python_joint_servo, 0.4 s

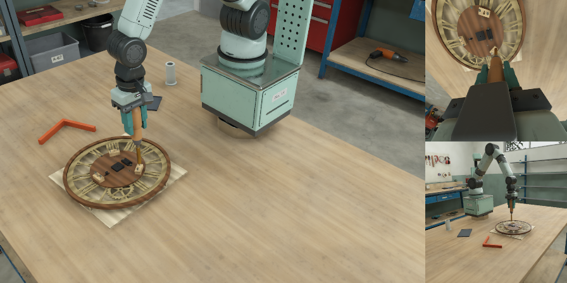R joints -4 33 -5 117 5 31 84, 428 -31 185, 1 0 -100, -100 -2 -1, 34. Camera 889 698 791, -57 -54 -62, -70 71 2
arm.servo_j([-0.077, 0.573, -0.096, 2.034, 0.090, 0.532, 1.461])
arm.gripper.move(0.034)

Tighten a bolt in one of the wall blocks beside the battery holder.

arm.servo_j([-0.073, 0.583, -0.091, 2.034, 0.095, 0.527, 1.456])
arm.gripper.move(0.000)
